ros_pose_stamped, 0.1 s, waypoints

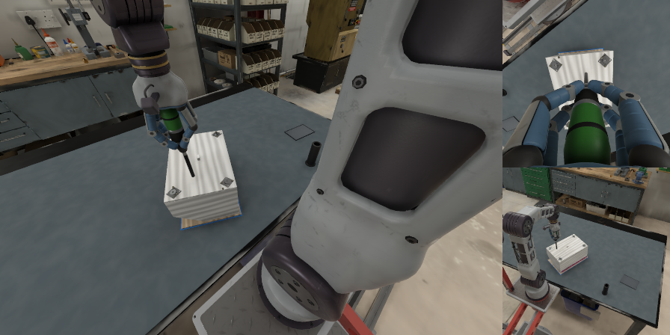R 663 50 319, 0 -1 -100, 49 87 0, 4, tips 19 -10 145, 18 10 145, -18 12 145, -18 -11 145. Base. Camera 292 138 570, 53 -45 -72, -65 -76 0
pose: {position: {x: 0.6629, y: 0.0500, z: 0.3189}, orientation: {x: 0.254, y: 0.967, z: -0.003, w: 0.003}}
gripper: {position: 0.0041}
thumb: {thumb_x: 0.0185, thumb_y: -0.0099, thumb_z: 0.1449}
index: {index_x: 0.0184, index_y: 0.0102, index_z: 0.1449}
middle: {middle_x: -0.0184, middle_y: 0.0117, middle_z: 0.1451}
ring: {ring_x: -0.0184, ring_y: -0.0114, ring_z: 0.1447}
base: {forward: 0.0000, left: 0.0000, turn_left: 0.000}

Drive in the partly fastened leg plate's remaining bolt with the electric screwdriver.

pose: {position: {x: 0.6633, y: 0.0552, z: 0.3208}, orientation: {x: 0.253, y: 0.967, z: 0.005, w: 0.006}}
gripper: {position: 0.0000}
thumb: {thumb_x: 0.0155, thumb_y: 0.0151, thumb_z: 0.1299}
index: {index_x: 0.0244, index_y: -0.0258, index_z: 0.1199}
middle: {middle_x: -0.0124, middle_y: -0.0263, middle_z: 0.1191}
ring: {ring_x: -0.0124, ring_y: 0.0266, ring_z: 0.1177}
base: {forward: -0.0001, left: -0.0009, turn_left: 0.000}
